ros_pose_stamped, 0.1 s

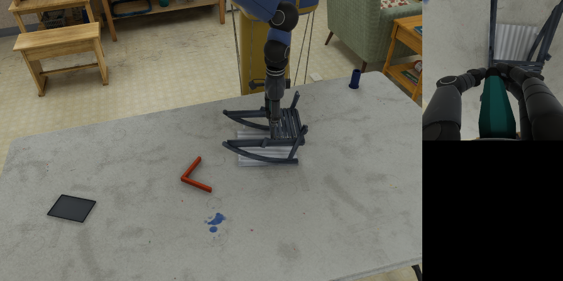R 902 -319 232, -2 1 -100, -97 24 3, 17, tips 0 -23 176, 15 16 177, -15 19 177. Base. Camera 1864 -687 1038, -74 11 -66, 20 98 -7
pose: {position: {x: 0.9018, y: -0.3192, z: 0.2322}, orientation: {x: 0.617, y: -0.787, z: -0.013, w: 0.004}}
gripper: {position: 0.0173}
thumb: {thumb_x: 0.0000, thumb_y: -0.0225, thumb_z: 0.1759}
index: {index_x: 0.0152, index_y: 0.0158, index_z: 0.1773}
middle: {middle_x: -0.0152, middle_y: 0.0187, middle_z: 0.1770}
base: {forward: 0.0000, left: 0.0000, turn_left: 0.000}

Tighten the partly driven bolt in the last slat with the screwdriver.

pose: {position: {x: 0.9003, y: -0.3195, z: 0.2284}, orientation: {x: 0.617, y: -0.787, z: -0.013, w: 0.005}}
gripper: {position: 0.0026}
thumb: {thumb_x: 0.0000, thumb_y: -0.0022, thumb_z: 0.1674}
index: {index_x: 0.0152, index_y: -0.0004, index_z: 0.1702}
middle: {middle_x: -0.0152, middle_y: 0.0017, middle_z: 0.1702}
